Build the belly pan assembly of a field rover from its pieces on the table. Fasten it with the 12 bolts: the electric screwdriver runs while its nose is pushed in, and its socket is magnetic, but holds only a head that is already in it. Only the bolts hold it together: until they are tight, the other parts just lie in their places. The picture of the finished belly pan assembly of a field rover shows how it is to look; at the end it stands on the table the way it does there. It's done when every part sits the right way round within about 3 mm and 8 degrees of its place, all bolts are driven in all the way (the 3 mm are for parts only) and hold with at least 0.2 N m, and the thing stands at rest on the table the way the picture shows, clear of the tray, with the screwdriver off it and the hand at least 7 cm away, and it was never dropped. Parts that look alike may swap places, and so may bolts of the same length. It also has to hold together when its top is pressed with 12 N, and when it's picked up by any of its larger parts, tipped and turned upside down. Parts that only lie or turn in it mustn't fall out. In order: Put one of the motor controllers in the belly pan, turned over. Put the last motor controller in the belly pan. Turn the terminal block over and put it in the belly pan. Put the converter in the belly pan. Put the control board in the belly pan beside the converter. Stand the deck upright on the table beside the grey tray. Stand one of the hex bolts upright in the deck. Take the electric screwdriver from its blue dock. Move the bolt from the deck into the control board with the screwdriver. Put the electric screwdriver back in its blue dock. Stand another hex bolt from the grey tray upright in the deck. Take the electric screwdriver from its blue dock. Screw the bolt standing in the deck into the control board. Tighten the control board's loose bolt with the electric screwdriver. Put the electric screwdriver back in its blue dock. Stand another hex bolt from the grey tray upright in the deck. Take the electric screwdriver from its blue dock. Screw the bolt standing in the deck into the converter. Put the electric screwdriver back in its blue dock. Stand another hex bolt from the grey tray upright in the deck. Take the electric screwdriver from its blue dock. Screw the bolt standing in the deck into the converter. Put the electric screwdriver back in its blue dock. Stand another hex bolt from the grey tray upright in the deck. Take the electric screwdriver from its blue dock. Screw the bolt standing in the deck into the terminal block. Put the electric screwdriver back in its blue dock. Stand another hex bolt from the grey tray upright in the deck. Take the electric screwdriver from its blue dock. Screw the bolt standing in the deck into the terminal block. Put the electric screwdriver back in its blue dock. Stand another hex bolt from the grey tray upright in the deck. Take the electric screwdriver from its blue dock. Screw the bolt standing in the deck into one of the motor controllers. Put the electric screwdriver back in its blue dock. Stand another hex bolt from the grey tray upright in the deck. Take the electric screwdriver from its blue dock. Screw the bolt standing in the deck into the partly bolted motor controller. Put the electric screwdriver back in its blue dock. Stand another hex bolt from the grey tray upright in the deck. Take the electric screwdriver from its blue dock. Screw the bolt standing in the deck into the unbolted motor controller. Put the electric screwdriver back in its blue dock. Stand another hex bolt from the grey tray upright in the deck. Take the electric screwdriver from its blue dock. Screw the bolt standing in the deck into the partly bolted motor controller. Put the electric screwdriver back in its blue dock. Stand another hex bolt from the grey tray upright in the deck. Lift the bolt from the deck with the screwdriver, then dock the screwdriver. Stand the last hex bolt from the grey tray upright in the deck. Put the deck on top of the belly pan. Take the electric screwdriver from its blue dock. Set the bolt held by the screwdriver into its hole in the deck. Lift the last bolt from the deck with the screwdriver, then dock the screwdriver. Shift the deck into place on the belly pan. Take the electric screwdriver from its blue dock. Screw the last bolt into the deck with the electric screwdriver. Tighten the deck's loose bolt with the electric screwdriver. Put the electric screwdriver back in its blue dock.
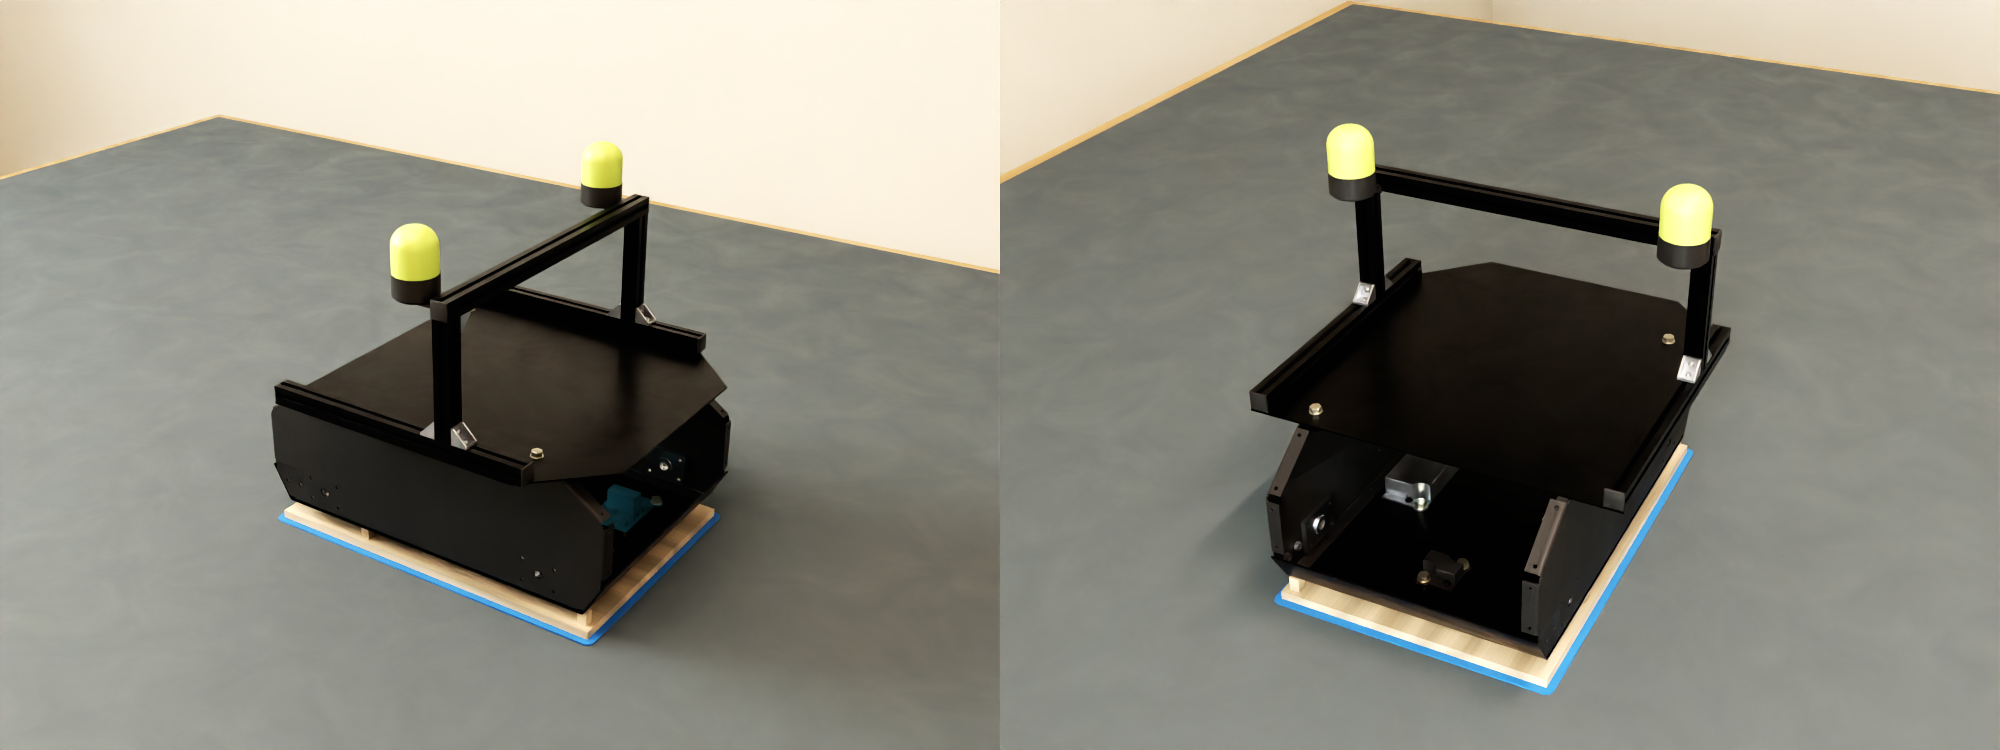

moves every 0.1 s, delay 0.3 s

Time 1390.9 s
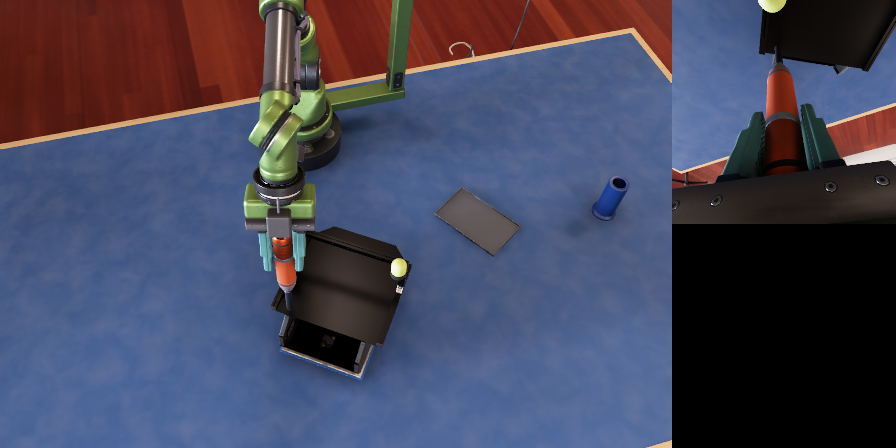C555 R480707376499596472600501500034e481643470

hold
hold
hold
R500503500
R500499500
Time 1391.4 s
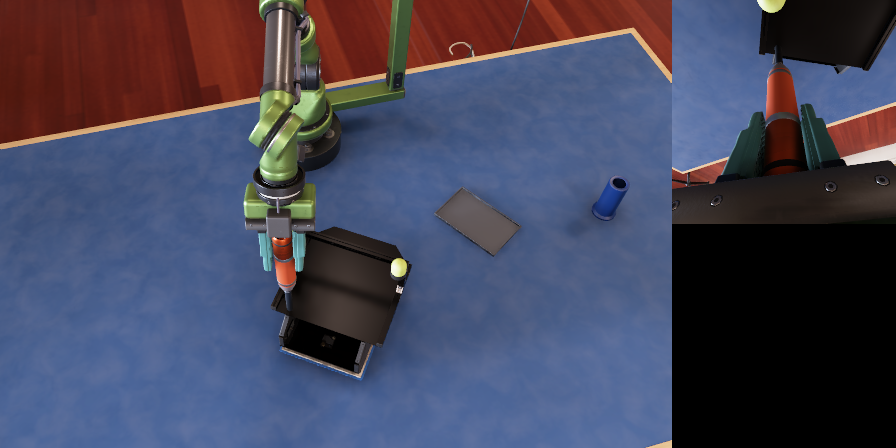C555 R480707376499596472600501499034e481643470

R500495500
R500494500
R500491500
R499493500
R499497500
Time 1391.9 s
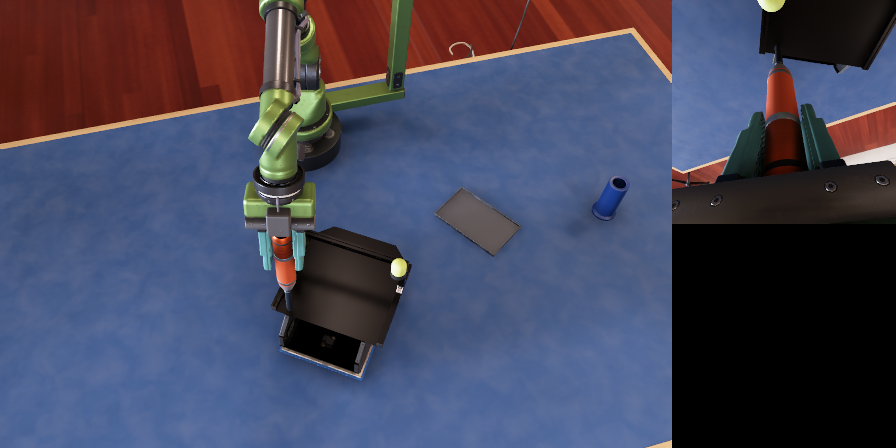C555 R480707376499596472600501499034e481643470

hold
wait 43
R501496500
R502491501
R505485503
R512477506
